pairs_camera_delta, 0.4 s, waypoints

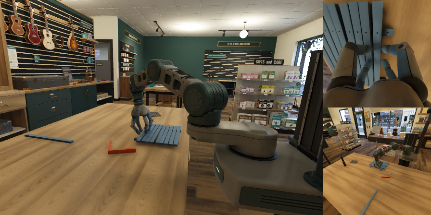R -111 138 1032, 15 98 16, -57 -5 82, 42, tips 0 -31 158, 31 0 158, 0 30 158, -34 0 158. Base. Camera 398, 4 -98 -21

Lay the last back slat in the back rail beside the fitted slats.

position x=-1 y=-57 z=-28 rotation rx=+2.9 ry=-1.7 rz=+9.9 grip=+14 thumb thumb_x=+0 thumb_y=-7 thumb_z=+0 index index_x=+7 index_y=+0 index_z=+0 middle middle_x=+0 middle_y=+7 middle_z=+0 ring ring_x=-4 ring_y=+0 ring_z=+0 | base forward=+0 left=+0 turn_left=+0.0
